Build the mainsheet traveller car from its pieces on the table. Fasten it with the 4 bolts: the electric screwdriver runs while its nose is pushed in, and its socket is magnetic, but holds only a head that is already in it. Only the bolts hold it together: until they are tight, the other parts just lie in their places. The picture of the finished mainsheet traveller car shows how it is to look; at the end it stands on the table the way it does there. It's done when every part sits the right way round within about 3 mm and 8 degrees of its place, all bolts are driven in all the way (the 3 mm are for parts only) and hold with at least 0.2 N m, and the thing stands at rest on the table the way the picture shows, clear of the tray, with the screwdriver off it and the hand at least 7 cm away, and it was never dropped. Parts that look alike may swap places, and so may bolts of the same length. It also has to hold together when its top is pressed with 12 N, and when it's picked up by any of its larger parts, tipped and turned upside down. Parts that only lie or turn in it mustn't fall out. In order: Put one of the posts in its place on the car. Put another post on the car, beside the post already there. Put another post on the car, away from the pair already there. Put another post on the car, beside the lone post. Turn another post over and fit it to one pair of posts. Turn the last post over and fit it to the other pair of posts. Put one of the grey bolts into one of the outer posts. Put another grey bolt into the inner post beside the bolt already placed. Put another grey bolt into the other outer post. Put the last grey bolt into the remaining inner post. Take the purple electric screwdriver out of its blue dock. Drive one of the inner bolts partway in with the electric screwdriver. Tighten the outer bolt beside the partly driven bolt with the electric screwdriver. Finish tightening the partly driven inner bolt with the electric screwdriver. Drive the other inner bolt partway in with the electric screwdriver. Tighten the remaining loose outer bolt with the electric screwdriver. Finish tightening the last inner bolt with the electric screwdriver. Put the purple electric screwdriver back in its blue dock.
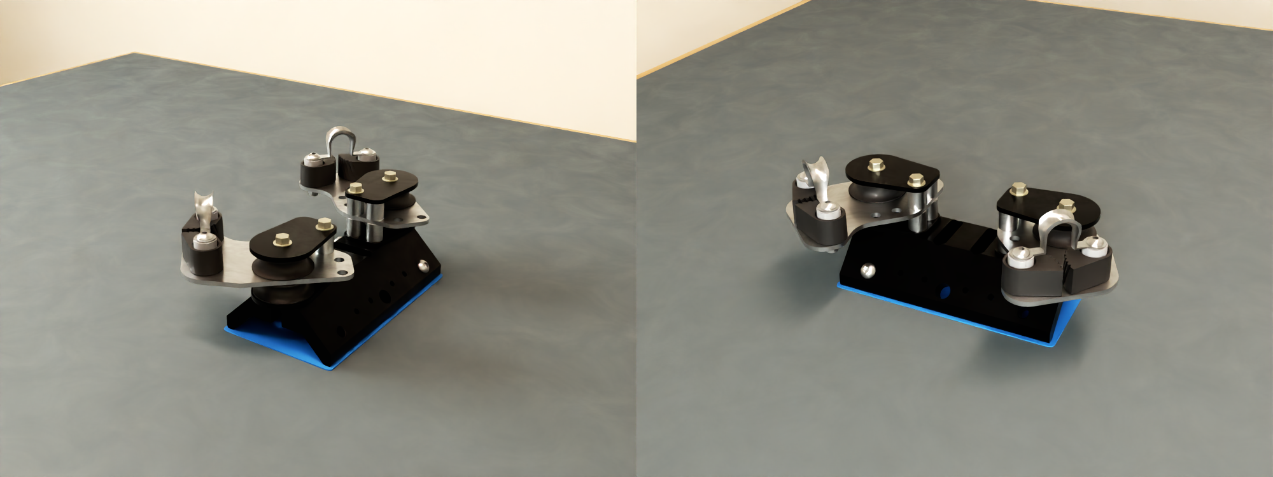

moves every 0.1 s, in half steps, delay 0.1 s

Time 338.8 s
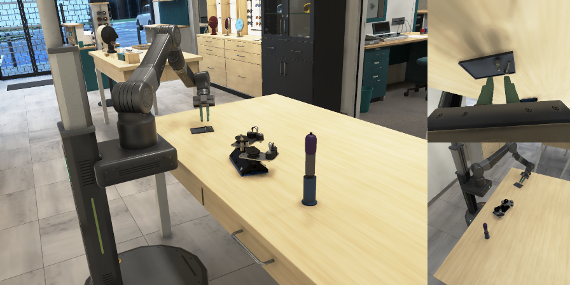C520 R479646713500580440600500501019e446537688

R500516500
hold
hold
hold
hold
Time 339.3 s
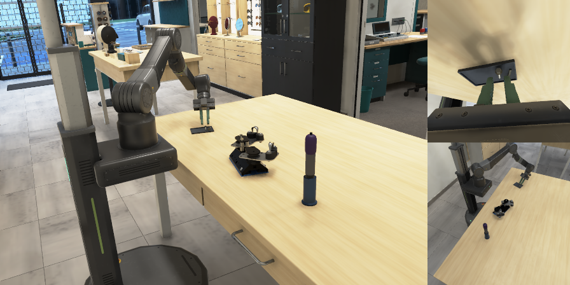C520 R479648714500580440600500501019e446538689

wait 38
R500502497
R500506497
R502510496
R502512496
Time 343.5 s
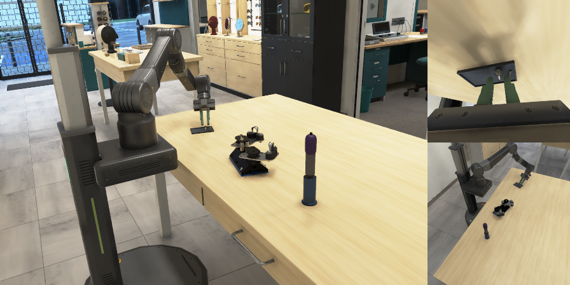C520 R479649714500580440600500501019e446539689

R500512497
R499512498
R499508498
hold
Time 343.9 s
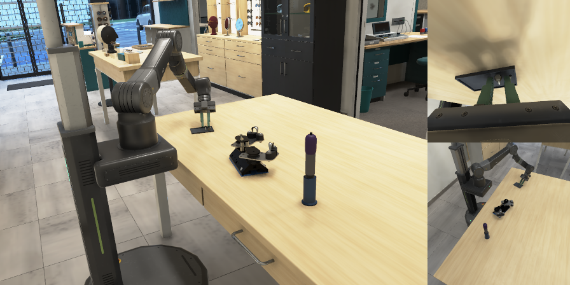C520 R479652713500580440600500501019e446541690

R499498498500500500481
hold
hold
hold
hold
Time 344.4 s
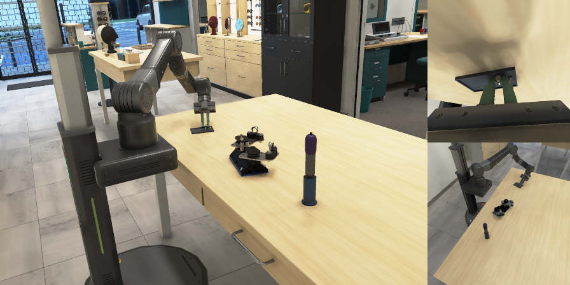C520 R479652714500580440600500501013e446541690

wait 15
R500496497
R500488497
R500478497
R499460493504500499500
R502444483510500500500
